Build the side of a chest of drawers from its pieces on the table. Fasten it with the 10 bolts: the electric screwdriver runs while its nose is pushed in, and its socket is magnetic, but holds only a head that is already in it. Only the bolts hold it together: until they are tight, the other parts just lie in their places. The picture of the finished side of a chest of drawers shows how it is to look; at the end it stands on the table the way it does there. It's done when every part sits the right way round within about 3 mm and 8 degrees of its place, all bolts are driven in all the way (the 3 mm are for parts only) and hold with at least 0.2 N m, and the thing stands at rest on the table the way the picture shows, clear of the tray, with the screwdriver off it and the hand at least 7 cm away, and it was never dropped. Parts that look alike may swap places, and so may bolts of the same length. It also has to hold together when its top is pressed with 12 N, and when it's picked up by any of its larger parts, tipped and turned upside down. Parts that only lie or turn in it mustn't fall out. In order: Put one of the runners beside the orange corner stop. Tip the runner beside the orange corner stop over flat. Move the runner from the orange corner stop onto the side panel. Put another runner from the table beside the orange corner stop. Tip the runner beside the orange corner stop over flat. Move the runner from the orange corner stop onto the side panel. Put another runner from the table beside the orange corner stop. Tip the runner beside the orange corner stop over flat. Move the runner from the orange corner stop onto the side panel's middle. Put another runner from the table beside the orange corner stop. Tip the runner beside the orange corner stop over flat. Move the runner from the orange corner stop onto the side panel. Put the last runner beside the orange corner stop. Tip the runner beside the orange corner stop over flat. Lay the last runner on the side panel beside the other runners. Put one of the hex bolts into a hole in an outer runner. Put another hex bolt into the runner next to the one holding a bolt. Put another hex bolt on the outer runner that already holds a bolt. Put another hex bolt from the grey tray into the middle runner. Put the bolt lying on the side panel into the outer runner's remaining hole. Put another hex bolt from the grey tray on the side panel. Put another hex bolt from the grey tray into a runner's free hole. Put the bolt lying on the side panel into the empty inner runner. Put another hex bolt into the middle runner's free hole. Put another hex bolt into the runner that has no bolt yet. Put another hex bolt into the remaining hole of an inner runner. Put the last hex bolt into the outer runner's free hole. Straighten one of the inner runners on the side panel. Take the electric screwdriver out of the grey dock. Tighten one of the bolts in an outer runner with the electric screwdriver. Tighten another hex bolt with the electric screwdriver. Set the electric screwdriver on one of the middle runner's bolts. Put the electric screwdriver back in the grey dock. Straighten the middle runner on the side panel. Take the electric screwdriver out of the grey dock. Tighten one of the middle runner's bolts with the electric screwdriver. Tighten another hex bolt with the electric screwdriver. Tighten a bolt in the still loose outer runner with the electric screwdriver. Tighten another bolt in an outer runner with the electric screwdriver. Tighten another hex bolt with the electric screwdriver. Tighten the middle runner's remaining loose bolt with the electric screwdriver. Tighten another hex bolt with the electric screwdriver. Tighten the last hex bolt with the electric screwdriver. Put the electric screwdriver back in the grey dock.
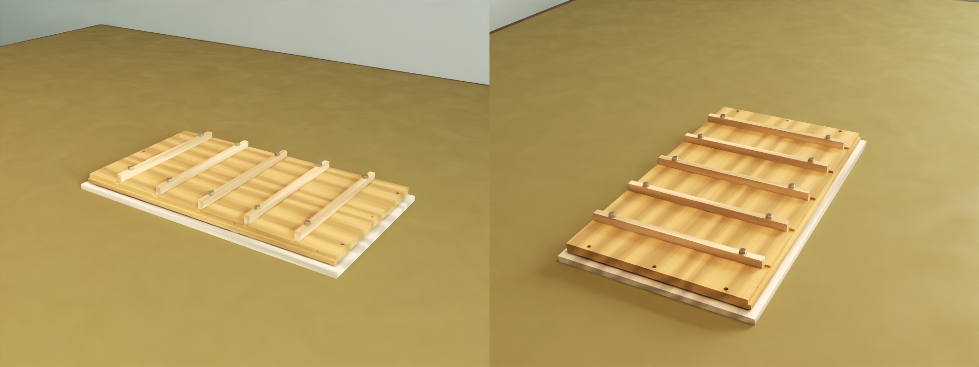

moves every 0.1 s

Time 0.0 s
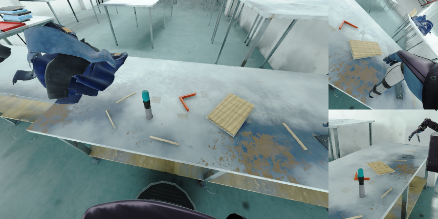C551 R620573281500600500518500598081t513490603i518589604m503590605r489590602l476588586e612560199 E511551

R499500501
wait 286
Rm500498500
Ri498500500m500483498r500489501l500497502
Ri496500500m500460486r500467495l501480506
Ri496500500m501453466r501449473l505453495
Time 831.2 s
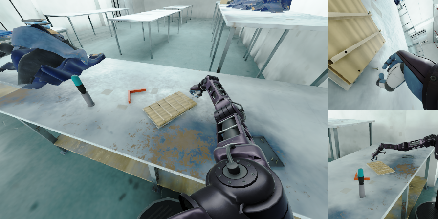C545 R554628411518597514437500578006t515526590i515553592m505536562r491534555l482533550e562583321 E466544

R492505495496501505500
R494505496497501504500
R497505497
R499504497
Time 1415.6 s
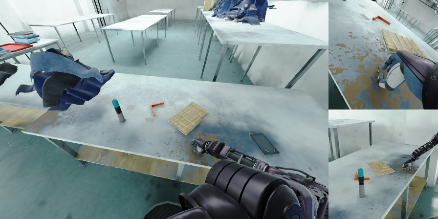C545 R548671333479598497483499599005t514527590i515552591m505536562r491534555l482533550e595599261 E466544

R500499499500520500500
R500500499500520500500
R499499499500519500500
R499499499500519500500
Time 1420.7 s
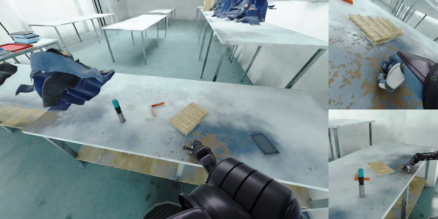C545 R545676336479597509544501590006t514526590i515553591m505536562r491534555l482533550e567624247 E466544

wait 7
R499501500
Rt500505500i500495500
hold
hold
Ri501495500
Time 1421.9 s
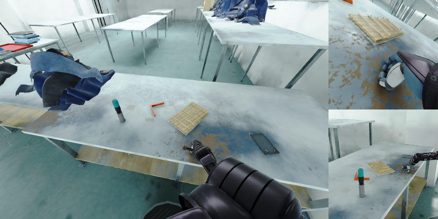C545 R545676336479597509544501590000t515530590i515548591m505536562r491534555l482533550e567624247 E466544

R499501500t500501500
Rt500502500i501496500
Rt500503501i500496500
hold
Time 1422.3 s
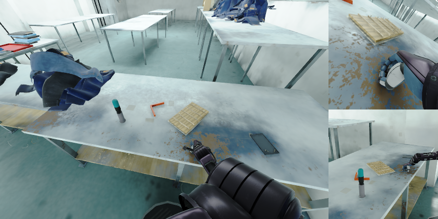C545 R545676336479597510544500590000t515532590i516544592m505536562r491534555l482533550e567624247 E466544

Rt500499500i500499500
Rt500500499i500498498m500500498r500500498l500500498
Rt500502499i501497498
Rm500500497r500500498
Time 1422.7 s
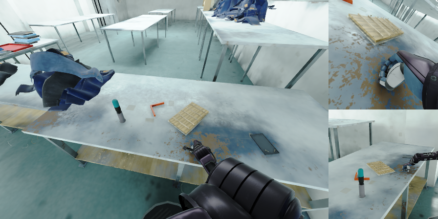C545 R545676336479597509544501590000t515532590i516543591m505536561r491534554l482533549e567624247 E466544

Rr500500498l501500498
Rm500500498e483509494
R499500500i500498499r500501498
R499498499
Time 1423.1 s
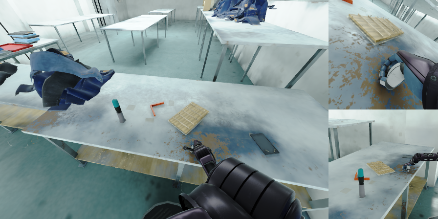C545 R545676336479597509544501590000t515532590i516543591m505536558r491535551l482533547e563626245 E466544

R499494500
R500488500
R499483500
R498480499t500501499r500500501
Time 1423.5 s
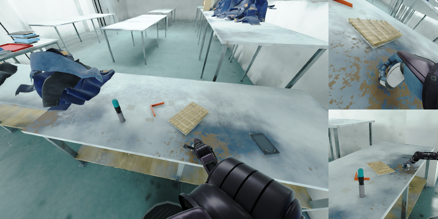C545 R545671336479597509544501590000t515532590i516543591m505536558r491535551l482533547e564625245 E466544

R498478499
R499477499
R500478499i500499500
R500481500m500500501
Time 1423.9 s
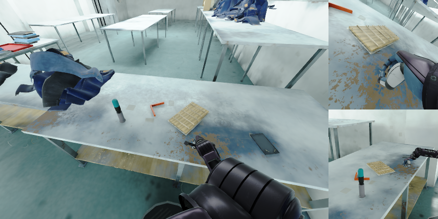C545 R545662335479597510544501590000t515532590i516543591m505536558r491535552l482533547e566624245 E466544

R500485501l500500501
R499492501
R499498500500499500500
hold
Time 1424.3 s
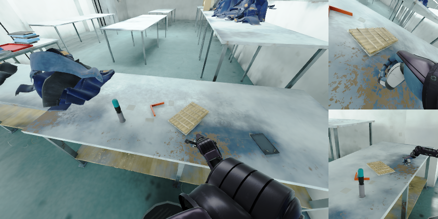C545 R545658335479597509543501590000t515532590i516543592m505536559r491535552l482533547e567624246 E466544

R499500500
hold
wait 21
R497499503500498497500t500501500
R494499508501496494500
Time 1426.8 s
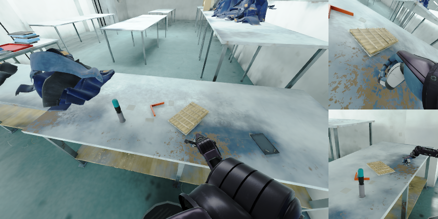C545 R544658336482598509541499591000t515532590i516543592m505536559r491535552l482533547e567624247 E466544

R492499514502493491500r500499501
R491500517502491489500m500500501
R491500520503489487500l500500501
R490499522503488486500
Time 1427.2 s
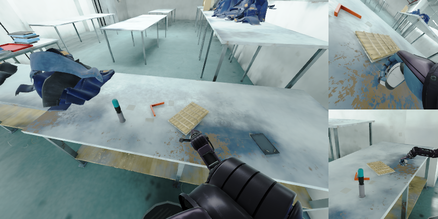C545 R542658344497599511528490596000t515532590i516543592m505536560r492534553l482533548e567625254 E466544

R490498522503488485500
R489498522503488485500
R489498522503488485500
R489497522503488486500e501496526
